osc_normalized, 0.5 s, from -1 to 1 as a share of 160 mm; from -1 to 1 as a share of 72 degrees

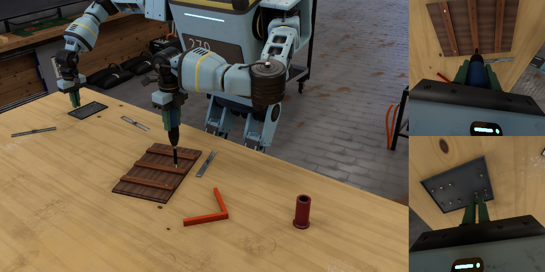R 311 -591 38, 0 0 -100, 100 -9 0, 8. L 404 76 191, 0 0 -100, -100 0 0, 35. Base. Camera 1262 930 836, -66 -56 -50, -63 78 -3

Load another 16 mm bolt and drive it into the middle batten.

[-0.002, 0.001, -0.016, 0.000, 0.000, 0.000, 0.84, 0.000, 0.000, 0.000, 0.000, 0.000, 0.000, 0.99, 0.000, 0.000, 0.000]
